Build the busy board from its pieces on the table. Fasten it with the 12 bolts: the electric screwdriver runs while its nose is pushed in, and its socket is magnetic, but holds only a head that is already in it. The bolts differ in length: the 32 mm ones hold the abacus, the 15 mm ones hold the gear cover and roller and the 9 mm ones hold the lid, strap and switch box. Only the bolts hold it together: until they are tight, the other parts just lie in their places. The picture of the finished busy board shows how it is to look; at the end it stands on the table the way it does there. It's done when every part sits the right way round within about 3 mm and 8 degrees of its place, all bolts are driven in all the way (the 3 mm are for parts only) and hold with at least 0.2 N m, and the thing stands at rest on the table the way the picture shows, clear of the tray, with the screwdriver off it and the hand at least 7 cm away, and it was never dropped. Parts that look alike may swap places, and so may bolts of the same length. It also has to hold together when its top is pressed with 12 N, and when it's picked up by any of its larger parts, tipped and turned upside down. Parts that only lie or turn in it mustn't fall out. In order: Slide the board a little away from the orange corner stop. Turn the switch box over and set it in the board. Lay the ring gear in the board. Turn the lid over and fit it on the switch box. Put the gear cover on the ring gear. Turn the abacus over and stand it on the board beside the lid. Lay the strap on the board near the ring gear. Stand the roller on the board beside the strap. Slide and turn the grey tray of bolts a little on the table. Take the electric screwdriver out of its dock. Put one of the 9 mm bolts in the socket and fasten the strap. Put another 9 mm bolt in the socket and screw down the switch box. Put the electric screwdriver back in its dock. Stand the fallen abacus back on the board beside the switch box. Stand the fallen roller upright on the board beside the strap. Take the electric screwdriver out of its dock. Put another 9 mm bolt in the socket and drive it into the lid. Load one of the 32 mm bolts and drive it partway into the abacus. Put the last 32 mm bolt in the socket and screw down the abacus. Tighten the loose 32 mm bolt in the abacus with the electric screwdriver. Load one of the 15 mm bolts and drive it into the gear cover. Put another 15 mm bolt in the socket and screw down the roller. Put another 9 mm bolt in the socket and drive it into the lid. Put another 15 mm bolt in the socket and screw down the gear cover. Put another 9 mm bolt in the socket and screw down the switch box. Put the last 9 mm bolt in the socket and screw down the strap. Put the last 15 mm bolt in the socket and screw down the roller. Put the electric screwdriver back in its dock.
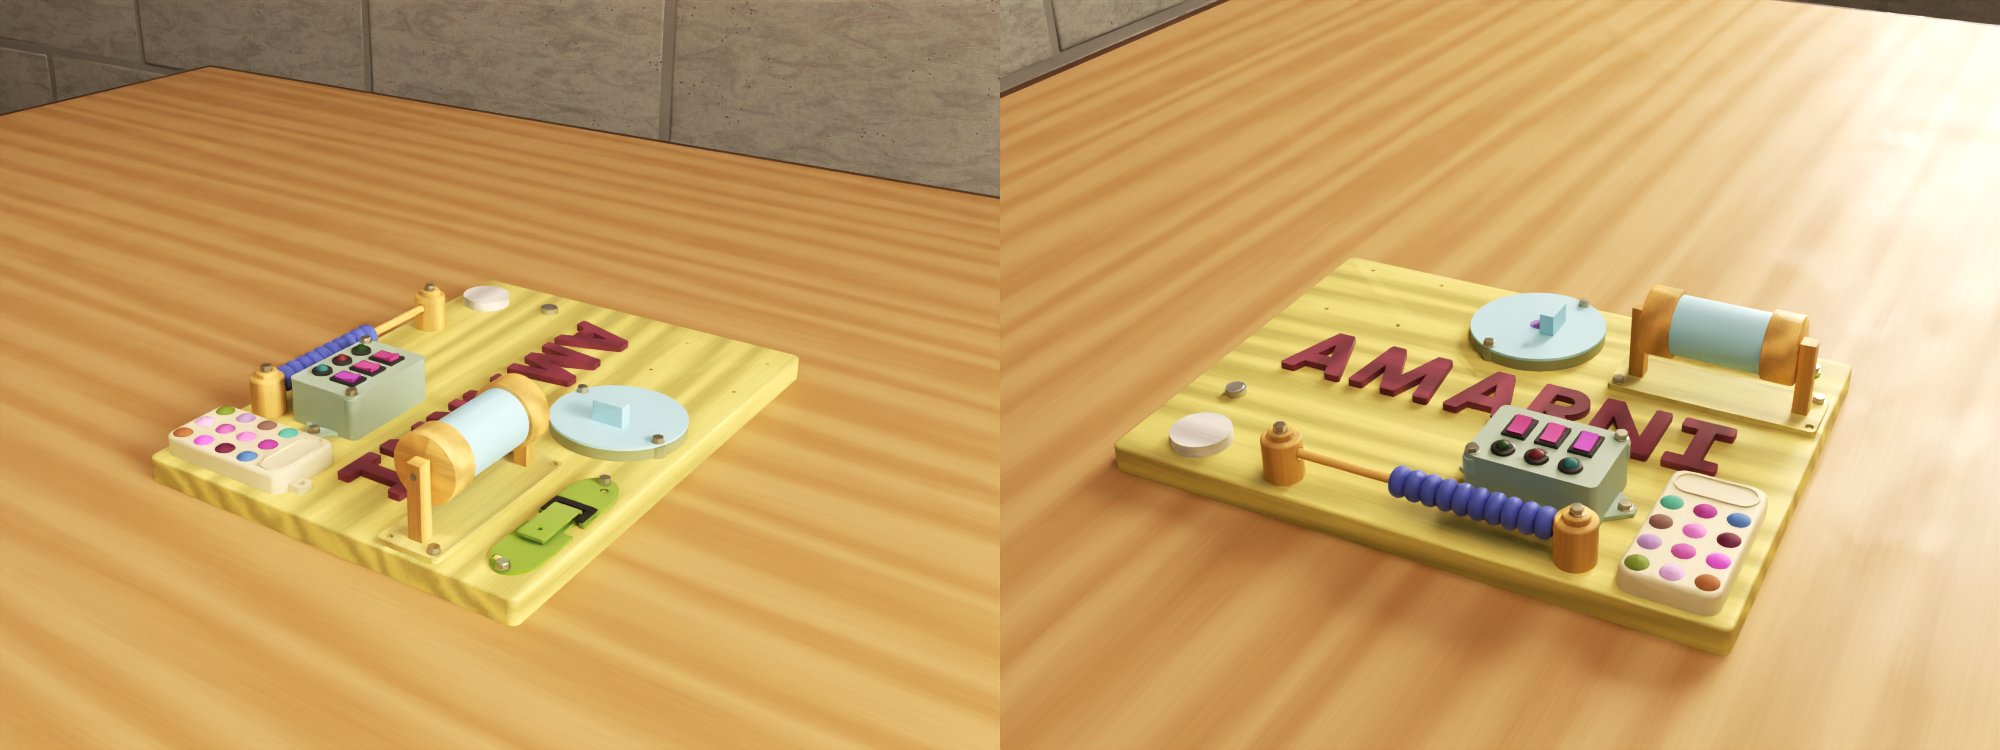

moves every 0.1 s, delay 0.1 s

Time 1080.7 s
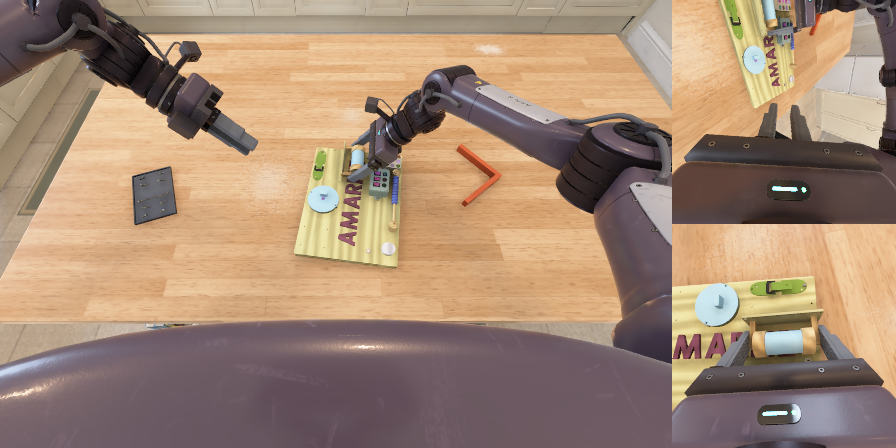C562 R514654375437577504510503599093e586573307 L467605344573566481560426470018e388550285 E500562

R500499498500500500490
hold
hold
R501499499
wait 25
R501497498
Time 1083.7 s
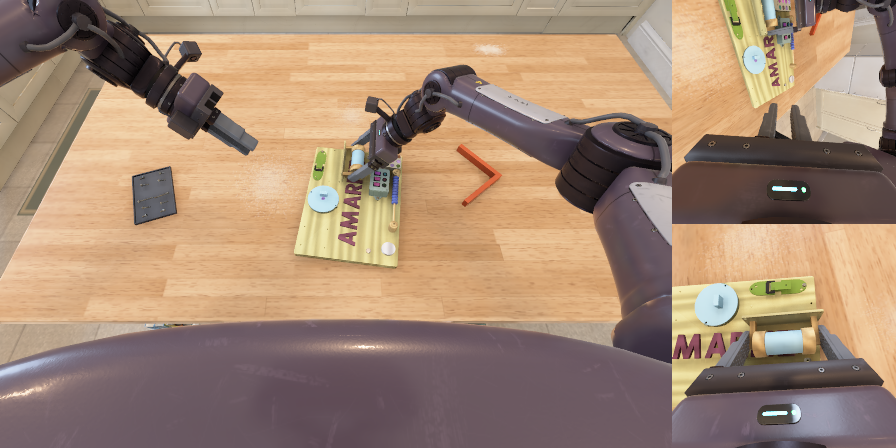C562 R514654376436577504510503599093e586573307 L467605344573566481560426470018e388550285 E500562

R501494498
R500489499
R500485498
R501481498
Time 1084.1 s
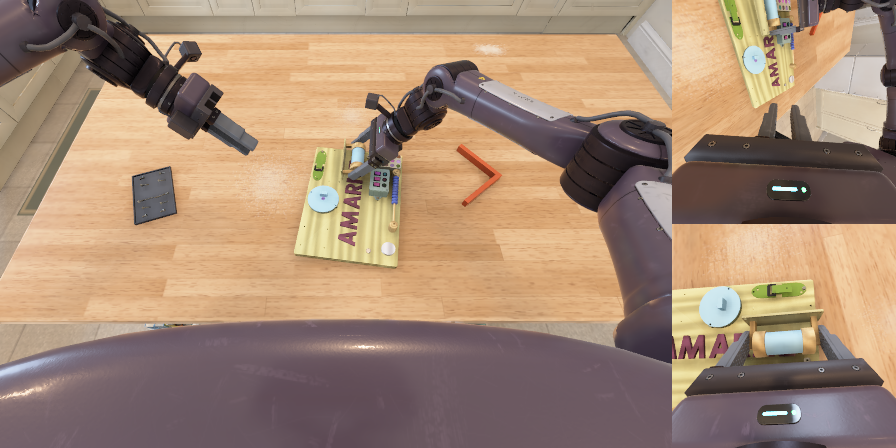C562 R514651375437577504510503599093e587572307 L467605344573566481560426470018e388550285 E500562

R500479498
R501483498
R501488498
hold
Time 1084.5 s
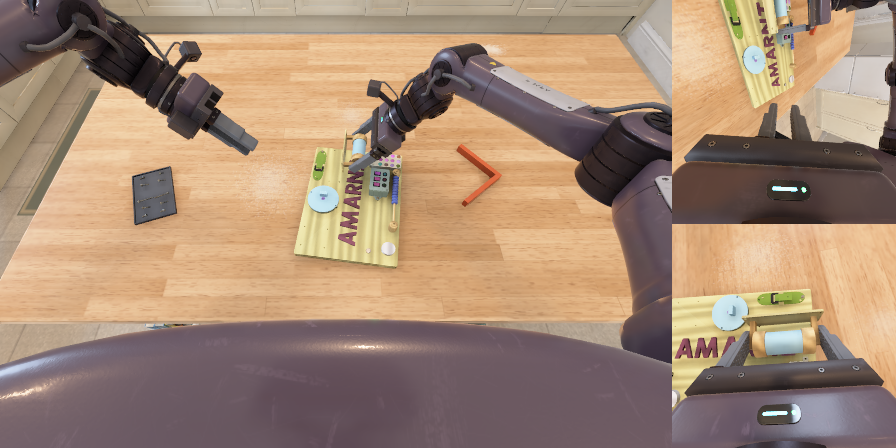C562 R515644375437577504510503599093e590569307 L467605344573566481560426470018e388550285 E500562

hold
hold
hold
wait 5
B500504500
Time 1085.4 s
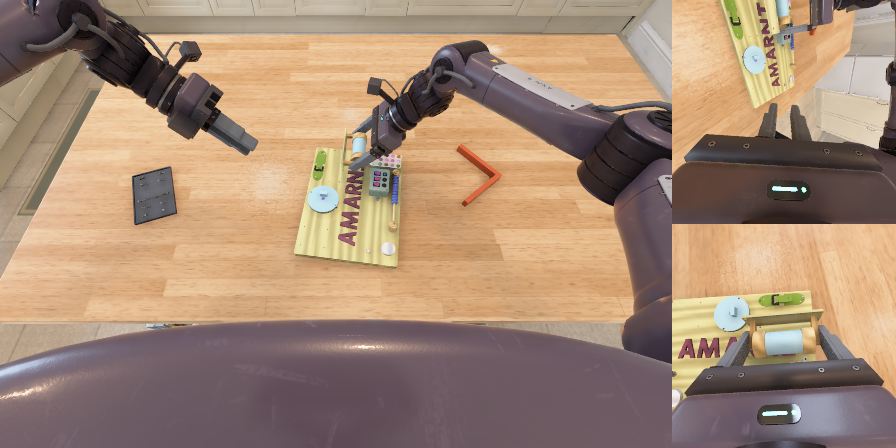C562 R514643375437577504510503599093e590569307 L467605344573566481560426470018e388550285 E500562

B500511500
B500519500
B500526500
B500533500
